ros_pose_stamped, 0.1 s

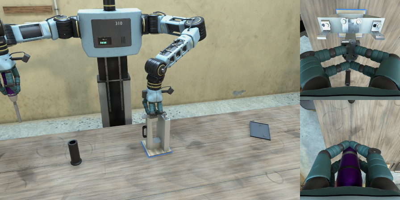R 491 -398 361, 1 2 -100, 100 0 1, 0, tips 20 -7 130, 19 5 131, -19 9 129, -19 -9 129. L 482 123 182, 0 -7 -100, 99 11 -1, 11, tips 19 14 108, 19 -13 109, -19 -6 107, -19 6 107. Base. Camera 1328 -73 709, -87 19 -46, 22 98 0
right_pose: {position: {x: 0.4907, y: -0.3980, z: 0.3614}, orientation: {x: -0.708, y: -0.706, z: -0.009, w: 0.004}}
right_gripper: {position: 0.0000}
right_thumb: {thumb_x: 0.0200, thumb_y: -0.0069, thumb_z: 0.1295}
right_index: {index_x: 0.0186, index_y: 0.0051, index_z: 0.1307}
right_middle: {middle_x: -0.0186, middle_y: 0.0086, middle_z: 0.1292}
right_ring: {ring_x: -0.0186, ring_y: -0.0086, ring_z: 0.1295}
left_pose: {position: {x: 0.4824, y: 0.1230, z: 0.1820}, orientation: {x: 0.668, y: 0.743, z: -0.028, w: 0.023}}
left_gripper: {position: 0.0110}
left_thumb: {thumb_x: 0.0186, thumb_y: 0.0143, thumb_z: 0.1081}
left_index: {index_x: 0.0186, index_y: -0.0129, index_z: 0.1087}
left_middle: {middle_x: -0.0186, middle_y: -0.0058, middle_z: 0.1074}
left_ring: {ring_x: -0.0186, ring_y: 0.0057, ring_z: 0.1075}
base: {forward: 0.0000, left: 0.0000, turn_left: 0.000}

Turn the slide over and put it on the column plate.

right_pose: {position: {x: 0.4906, y: -0.3979, z: 0.3624}, orientation: {x: -0.708, y: -0.706, z: -0.008, w: 0.005}}
right_thumb: {thumb_x: 0.0188, thumb_y: 0.0014, thumb_z: 0.1259}
right_index: {index_x: 0.0186, index_y: -0.0102, index_z: 0.1226}
right_middle: {middle_x: -0.0186, middle_y: -0.0024, middle_z: 0.1245}
right_ring: {ring_x: -0.0186, ring_y: 0.0030, ring_z: 0.1242}
left_pose: {position: {x: 0.4826, y: 0.1232, z: 0.1835}, orientation: {x: 0.668, y: 0.744, z: -0.019, w: 0.008}}
left_gripper: {position: 0.0000}
left_thumb: {thumb_x: 0.0186, thumb_y: 0.0105, thumb_z: 0.1058}
left_index: {index_x: 0.0186, index_y: -0.0069, index_z: 0.1051}
left_middle: {middle_x: -0.0186, middle_y: -0.0016, middle_z: 0.1036}
left_ring: {ring_x: -0.0186, ring_y: 0.0015, ring_z: 0.1037}
base: {forward: 0.0000, left: -0.0001, turn_left: 0.000}
